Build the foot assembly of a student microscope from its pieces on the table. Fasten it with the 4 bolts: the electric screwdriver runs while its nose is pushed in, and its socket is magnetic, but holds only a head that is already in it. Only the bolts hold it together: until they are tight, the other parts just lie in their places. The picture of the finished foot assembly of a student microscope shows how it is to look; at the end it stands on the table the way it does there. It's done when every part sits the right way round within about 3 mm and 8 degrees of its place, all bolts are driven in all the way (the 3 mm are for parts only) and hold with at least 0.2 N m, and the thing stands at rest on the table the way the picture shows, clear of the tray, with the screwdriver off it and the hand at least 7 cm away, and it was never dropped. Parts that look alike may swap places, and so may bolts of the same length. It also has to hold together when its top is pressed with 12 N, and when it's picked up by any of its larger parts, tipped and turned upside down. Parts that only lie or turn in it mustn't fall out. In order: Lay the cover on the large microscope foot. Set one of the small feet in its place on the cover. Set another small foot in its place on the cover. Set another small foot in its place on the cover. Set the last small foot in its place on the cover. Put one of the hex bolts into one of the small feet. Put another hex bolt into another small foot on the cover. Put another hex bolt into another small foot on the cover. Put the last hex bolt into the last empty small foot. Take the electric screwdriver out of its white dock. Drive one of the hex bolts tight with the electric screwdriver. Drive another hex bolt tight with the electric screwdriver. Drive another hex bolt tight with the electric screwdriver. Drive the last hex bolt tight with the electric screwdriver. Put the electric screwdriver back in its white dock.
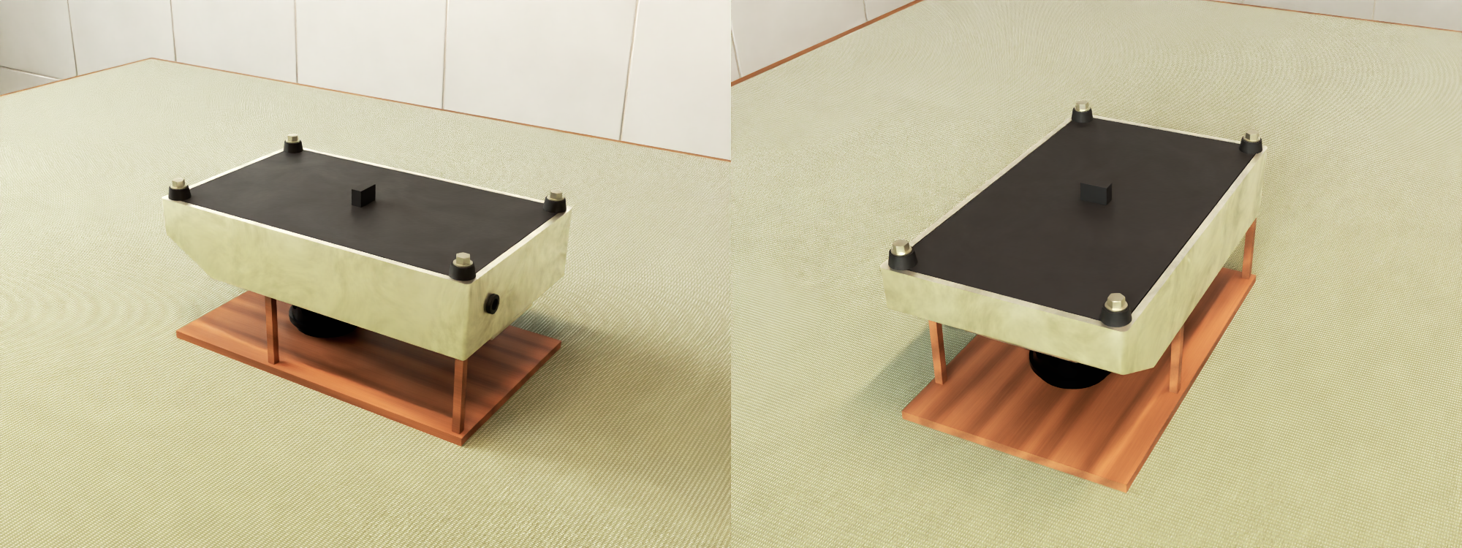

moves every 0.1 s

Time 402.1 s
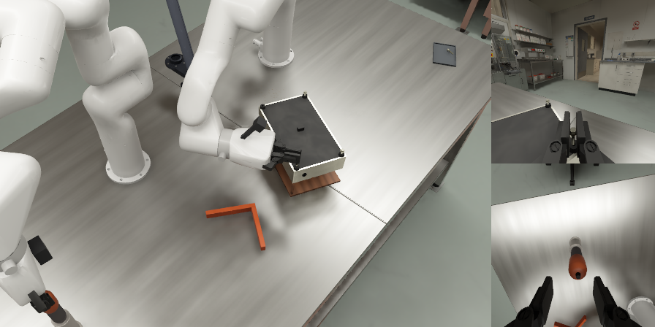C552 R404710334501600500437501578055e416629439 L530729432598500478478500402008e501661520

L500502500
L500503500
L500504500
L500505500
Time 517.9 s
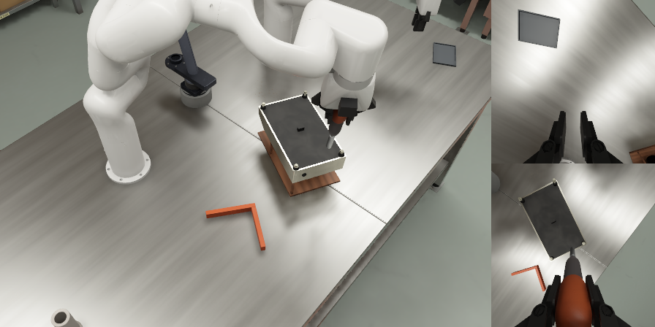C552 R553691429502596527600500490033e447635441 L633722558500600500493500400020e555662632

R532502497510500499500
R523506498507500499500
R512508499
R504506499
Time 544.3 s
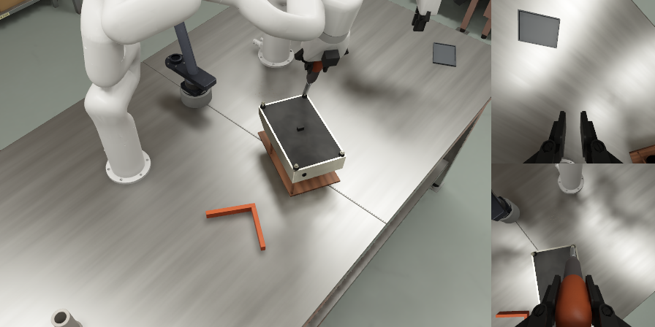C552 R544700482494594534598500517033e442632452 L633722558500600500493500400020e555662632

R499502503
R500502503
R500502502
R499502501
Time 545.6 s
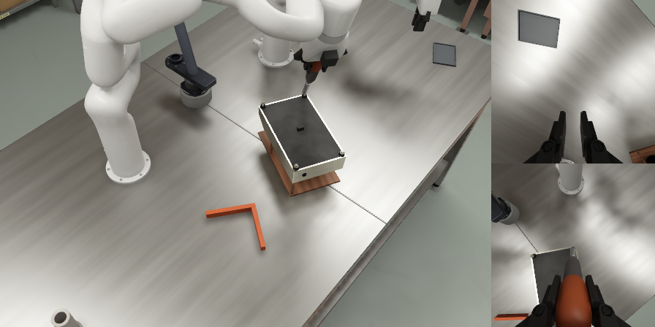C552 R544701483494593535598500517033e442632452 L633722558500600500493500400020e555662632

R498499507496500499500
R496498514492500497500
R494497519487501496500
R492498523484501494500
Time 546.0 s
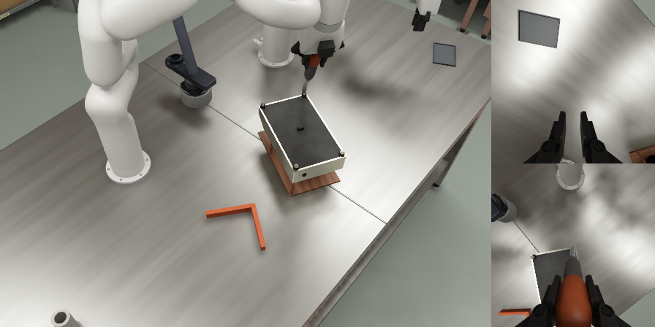C552 R543700488497597525599499517033e439631454 L633722558500600500493500400020e555662632

R492499522483500494500
R492501521484500494500
R493502520484501494500
R493502521483501494500
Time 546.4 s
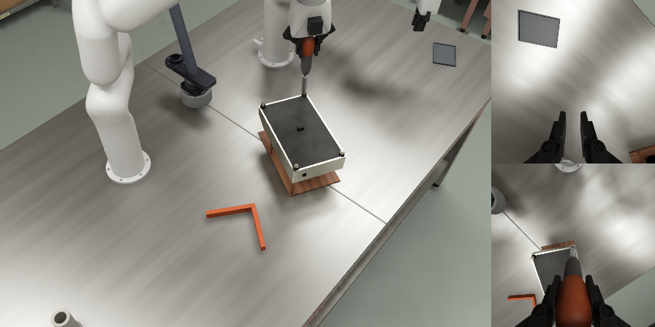C552 R539699498506600501598494517033e436630458 L633722558500600500493500400020e555662632

R493503520483501495500
R494503516487500496500
R497500509493500498500
R500500501
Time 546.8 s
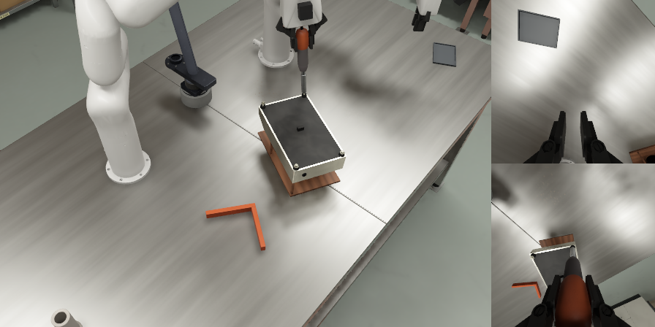C552 R537700504512598483598491518033e437631461 L633722558500600500493500400020e555662632

hold
R499499500500500500500
hold
R500499500
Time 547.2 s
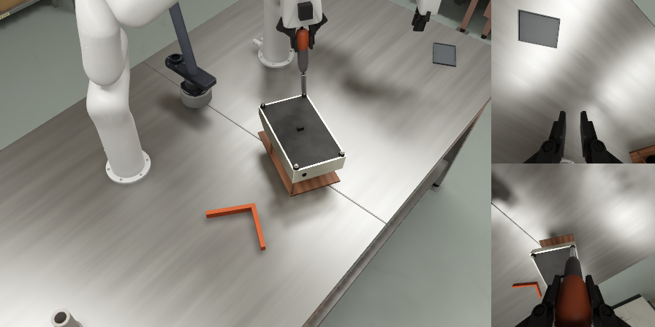C552 R537700504512598483598491518033e437631461 L633722558500600500493500400020e555662632

hold
hold
hold
hold
hold
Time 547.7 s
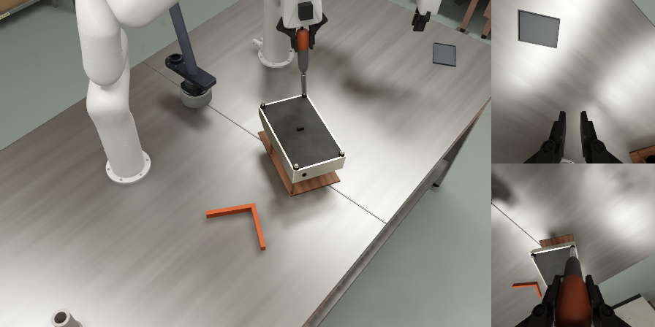C552 R537700504512598483598491518033e437631461 L633722558500600500493500400020e555662632

R500499499
R505501492504499504500
R511502483510499508500
R514505479513500509500
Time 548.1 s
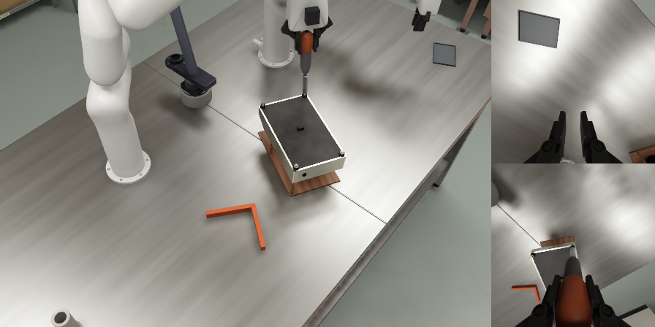C552 R540699500506600493598496518033e439631460 L633722558500600500493500400020e555662632

R511507483511500508500
R506507491505500505500
R502507496502500502500
R499508499
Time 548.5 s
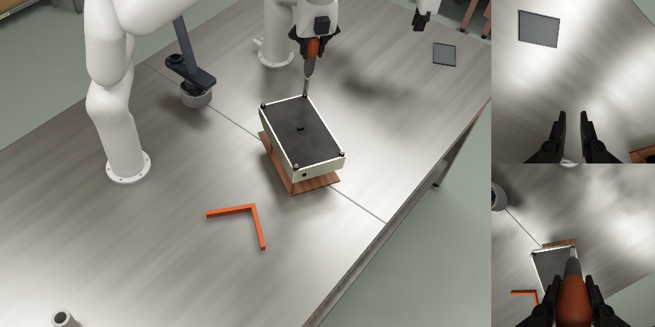C552 R542700497500600501598500518033e443633458 L633722558500600500493500400020e555662632

hold
hold
R499508499
hold
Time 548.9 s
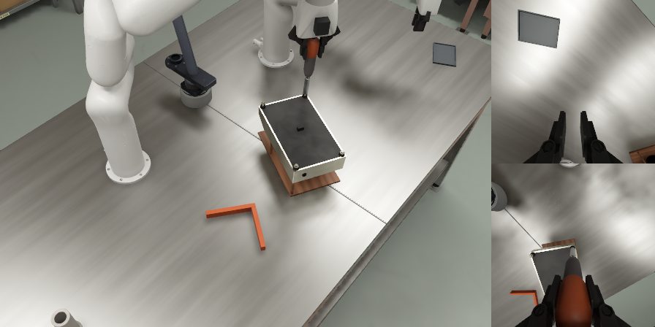C552 R542700496500600501598500518033e443633458 L633722558500600500493500400020e555662632

hold
R499508499
hold
hold
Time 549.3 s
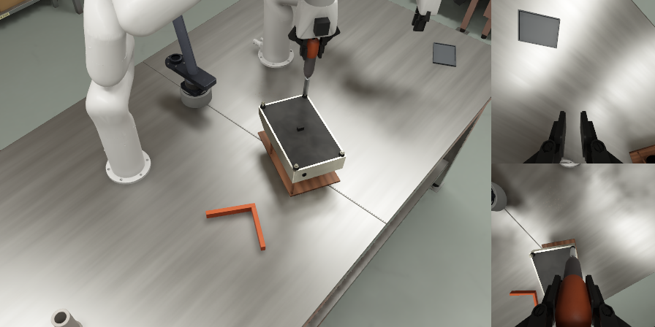C552 R542700496500600501598500518033e443632458 L633722558500600500493500400020e555662632

R499508499
hold
R499508499
hold
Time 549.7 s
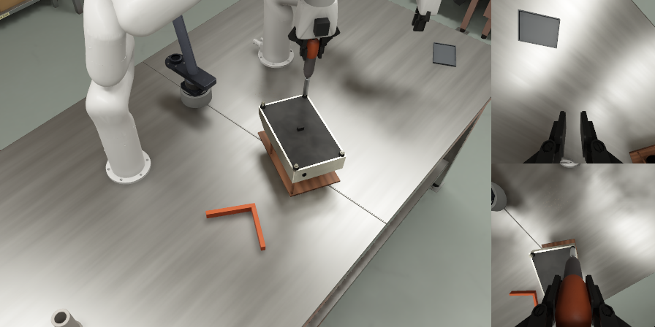C552 R542701496500600501598500518033e443632458 L633722558500600500493500400020e555662632

R499508499
hold
R499508499
hold
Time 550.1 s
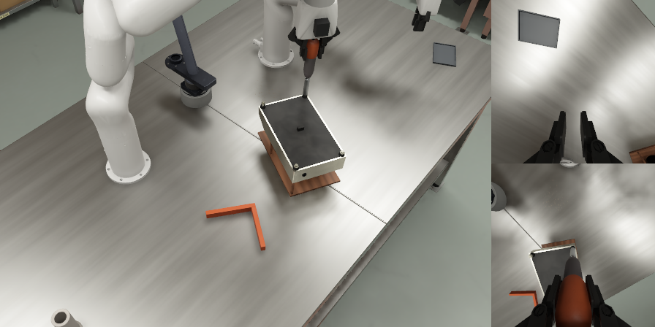C552 R542701496500600501598500518033e443632458 L633722558500600500493500400020e555662632

R500508499
hold
R499508500
R499508500
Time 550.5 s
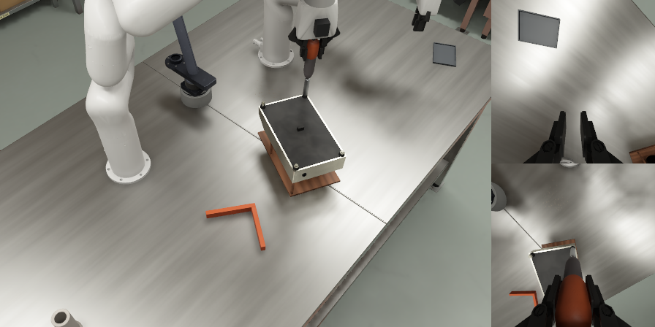C552 R542701496500600501598500518033e443633458 L633722558500600500493500400020e555662632

hold
R499508499
R499508499
hold
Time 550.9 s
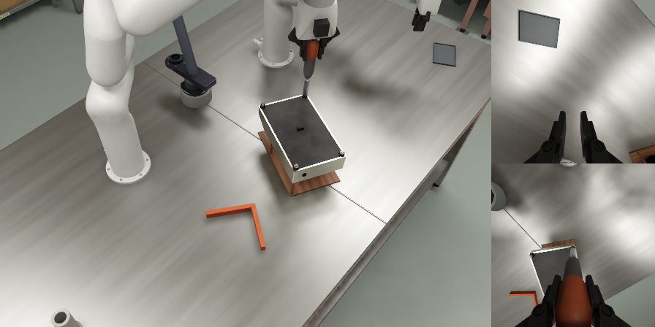C552 R542701496500600501598500518033e443632458 L633722558500600500493500400020e555662632

hold
R499508499
hold
R499508499
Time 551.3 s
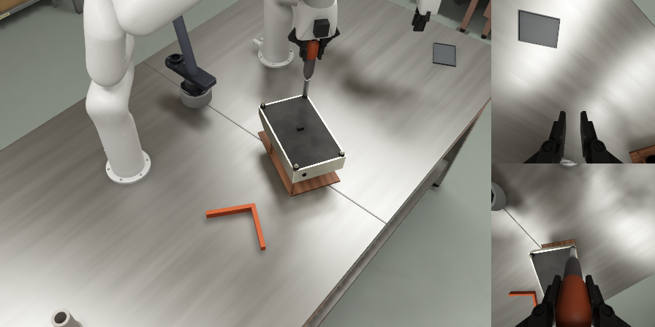C552 R542701496500600501598500519033e443632458 L633722558500600500493500400020e555662632

hold
R500509499
hold
hold
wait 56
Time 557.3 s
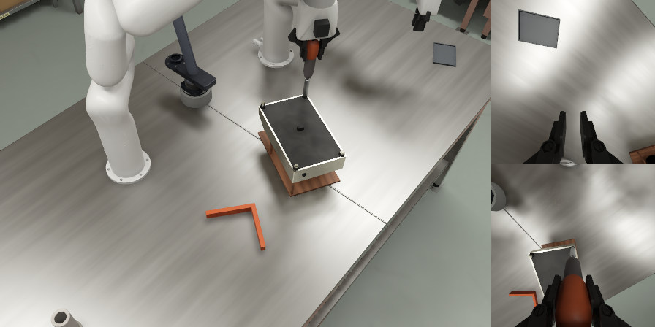C552 R542701496500600501598500518033e443633458 L633722558500600500493500400020e555662632

hold
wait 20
R499506499
R499503499
R498494499
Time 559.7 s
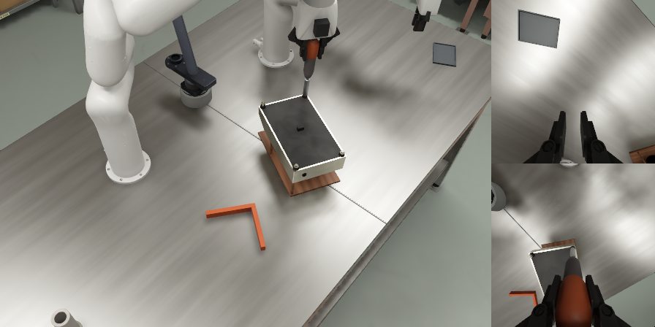C552 R542701496500600501598500518033e443632458 L633722558500600500493500400020e555662632

R497482498
R490476492503497501500
R481475481508493503500
R472486471512491504500
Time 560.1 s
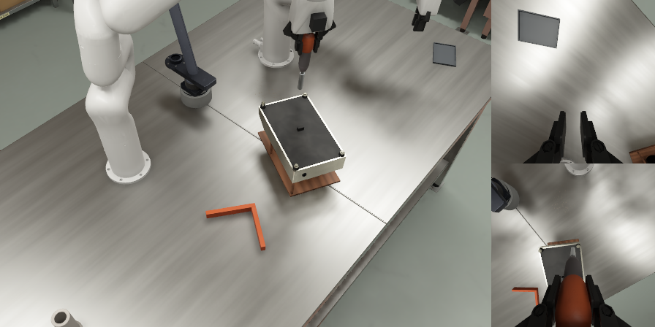C552 R537693491498600508597500525033e437631457 L633722558500600500493500400020e555662632

R466492465514490505500
R466492467515489505500
R468495469514489505500 Le502503501
R471500471512491505500
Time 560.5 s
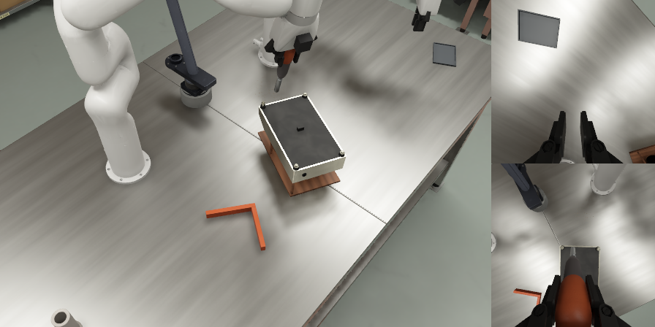C552 R523691478489596527592499539033e424628455 L633722558500600500493500400020e556662632

R478505477508494504500
R485509485504496503500
R492508492
R498505499
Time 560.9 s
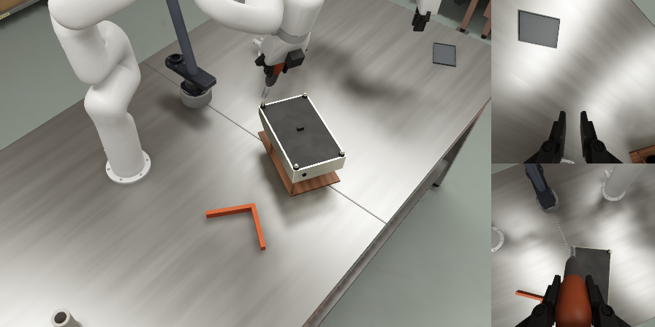C552 R518694473485594531590500543033e421628455 L633722558500600500493500400020e556662632

hold
hold
hold
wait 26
R500500500
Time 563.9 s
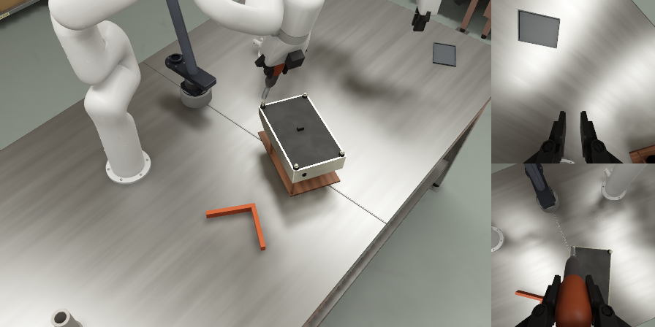C552 R518695473485594531590500543033e421628455 L633722558500600500493500400020e556662632

R500502500
R500504499
R500505499501500500500
R500505499
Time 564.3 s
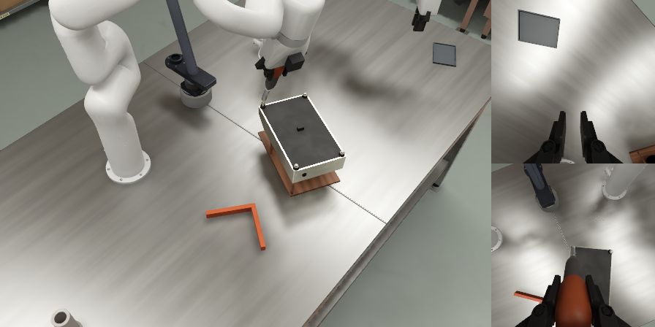C552 R518697472485594532590500543033e421628455 L633722558500600500493500400020e556662632

R501505499
R501504500
R500503501
R499503502
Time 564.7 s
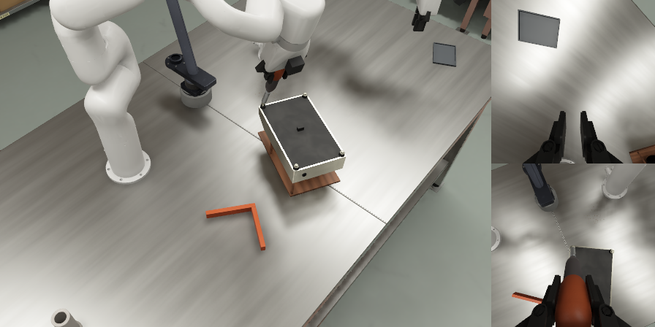C552 R518699473485594532590500543033e422628455 L633722558500600500493500400020e556662632

R498503502
R498502502
R499501502
R500502502
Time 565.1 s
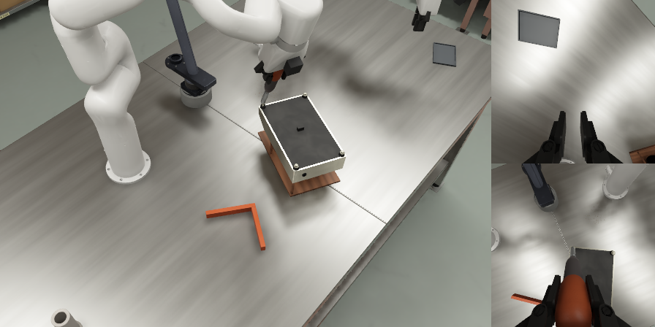C552 R517700473485594532590500543033e421628455 L633722558500600500493500400020e556662632

R499502502
R499502501
hold
hold
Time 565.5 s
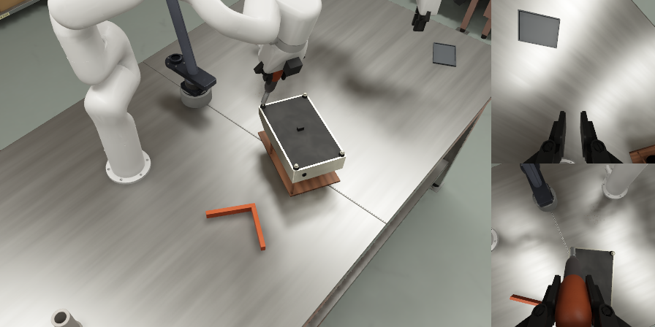C552 R517700474486594532590499543033e421628455 L633722558500600500493500400020e556662632

R499500500
hold
hold
hold
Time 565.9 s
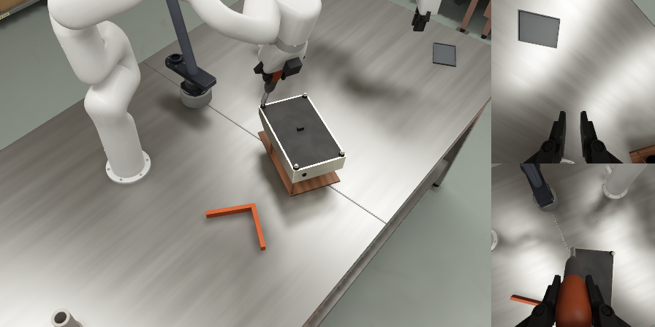C552 R517700474486594532590499543033e420628455 L633722558500600500493500400020e556662632

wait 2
R499500501
R498499504498500500500
R496498508495500499500
R493497515490499497500
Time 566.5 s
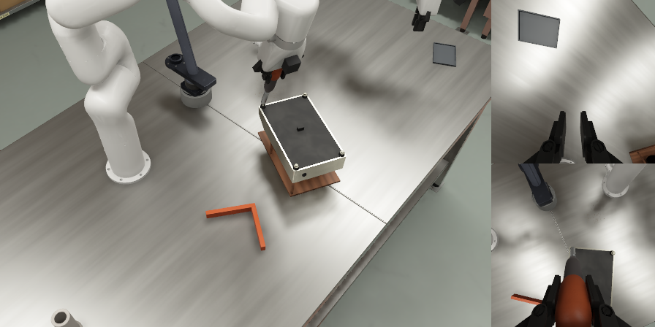C552 R517700475487595529591499542033e419627456 L633722558500600500493500400020e556662632

R491498519486499496500
R490499523483499495500
R490501523483499495500
R490502522484500495500
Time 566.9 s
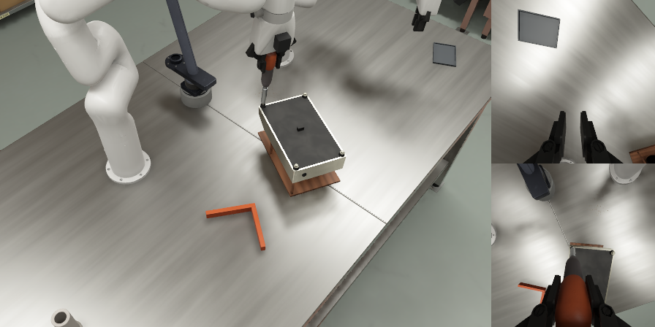C552 R514699484496600507590501543033e412628459 L633722558500600500493500400020e556662632

R490503521484500495500
R491504521483500495500
R491504520483500495500
R494504512489500497500
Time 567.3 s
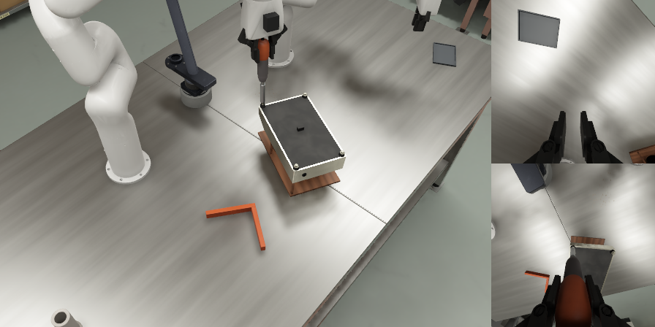C552 R510699493504599484590503543033e409628461 L633722558500600500493500400020e556662632

hold
R500502499
hold
hold
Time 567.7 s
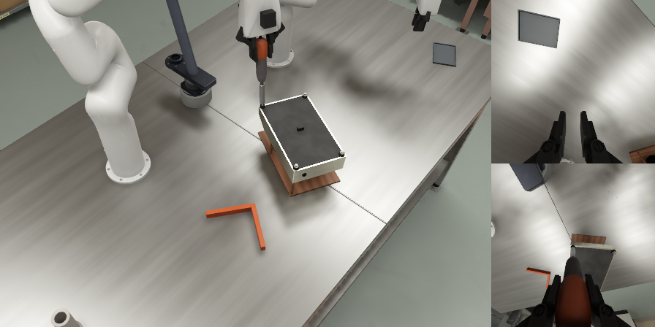C552 R509700494505598480590504543033e409628461 L633722558500600500493500400020e556662632

hold
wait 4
R501500495503500501500
R504501485509500503500
R505502477514501504500
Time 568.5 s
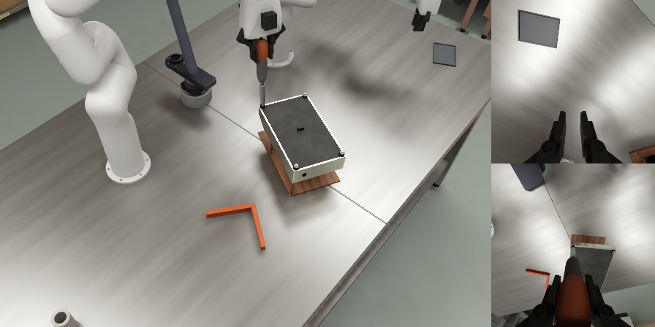C552 R510699492504599485590503543033e409628461 L633722558500600500493500400020e556662632

R505505477514501504500
R503506485510500503500
R501505493
R499505498
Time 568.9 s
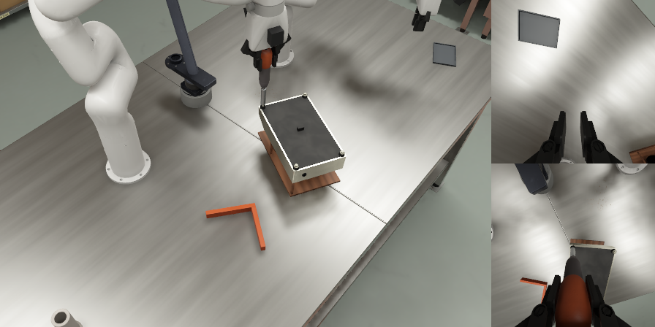C552 R512700485500600501590500543033e408628460 L633722558500600500493500400020e556662632

R499506500
hold
R499506500
hold
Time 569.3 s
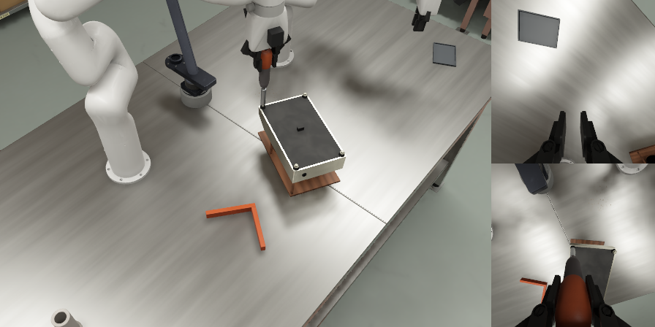C552 R512700485500600501590500543033e408628460 L633722558500600500493500400020e556662632

R499506500
R499506499
hold
R499506499
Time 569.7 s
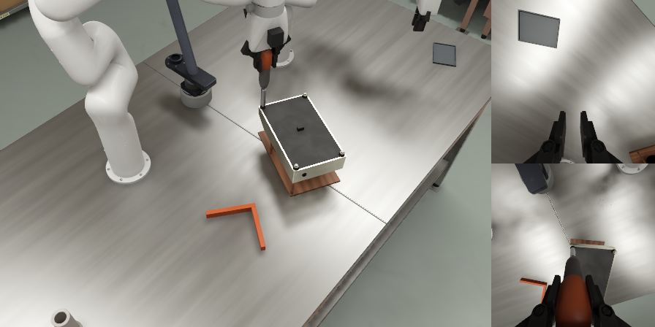C552 R512700485500600501590500543033e408628460 L633722558500600500493500400020e556662632

R499506500
hold
R499506500
hold
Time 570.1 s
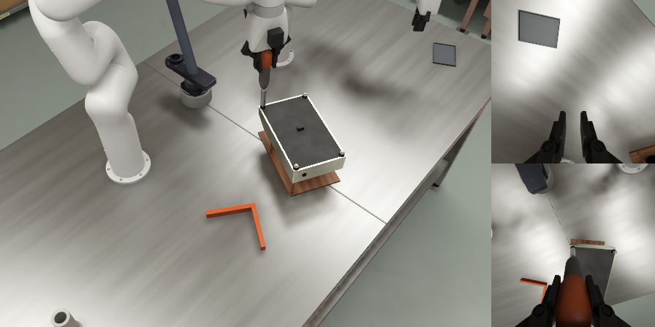C552 R512700485500600501590500543033e408628460 L633722558500600500493500400020e556662632

R499507499
hold
hold
hold
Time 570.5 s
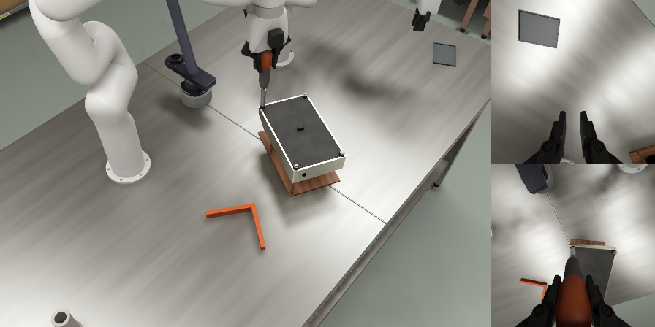C552 R512701485500600501590500543033e408628460 L633722558500600500493500400020e556662632

hold
R499506500
hold
R499506500
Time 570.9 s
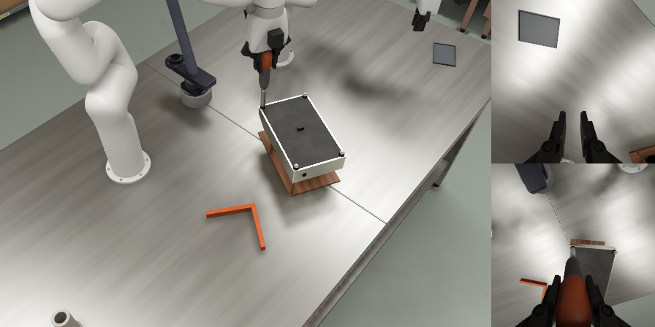C552 R512701485500600501590500543033e408628460 L633722558500600500493500400020e556662632

hold
R499507499
hold
hold
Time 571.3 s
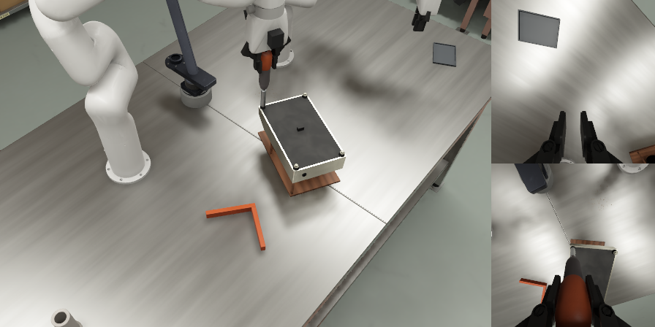C552 R512701485500600501590500543033e408628460 L633722558500600500493500400020e556662632

hold
hold
R499506500
hold
